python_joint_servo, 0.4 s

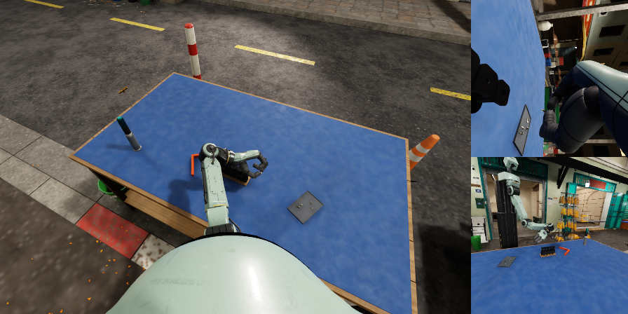R joints -5 22 73 -69 -99 37, 580 -173 130, -49 -58 -65, 59 -77 24, 0, tips 22 45 129, 25 67 130, 8 52 87, -13 49 78. Torso joints 677. Base. Camera 105 -7 890, 61 -6 -79, -10 -100 0
arm.servo_j([-0.096, 0.384, 1.279, -1.203, -1.732, 0.645])
arm.gripper.move(0.000)
arm.move_thumb(0.022, 0.045, 0.129)
arm.move_index(0.025, 0.067, 0.130)
arm.move_middle(0.008, 0.052, 0.087)
arm.move_ring(-0.013, 0.049, 0.078)
torso.move(0.677)
base.move(0.000, 0.000, 0.000)

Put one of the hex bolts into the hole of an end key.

arm.servo_j([-0.166, 0.417, 1.230, -1.137, -1.653, 0.438])
arm.move_thumb(0.023, 0.046, 0.128)
arm.move_index(0.024, 0.066, 0.130)
